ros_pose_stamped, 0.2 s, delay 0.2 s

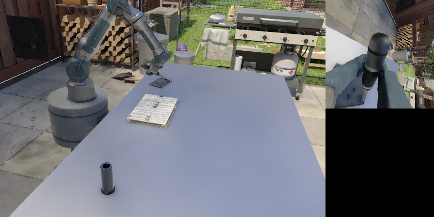R 335 353 95, -51 67 -54, 11 68 73, 26. Base. Camera 831 -1269 668, -21 87 -45, 97 26 4
pose: {position: {x: 0.3350, y: 0.3533, z: 0.0953}, orientation: {x: 0.057, y: -0.877, z: -0.398, w: 0.263}}
gripper: {position: 0.0265}
base: {forward: 0.0000, left: 0.0000, turn_left: 0.000}

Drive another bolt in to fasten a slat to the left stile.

pose: {position: {x: 0.3548, y: 0.3189, z: 0.0972}, orientation: {x: 0.183, y: -0.860, z: -0.353, w: 0.320}}
gripper: {position: 0.0000}
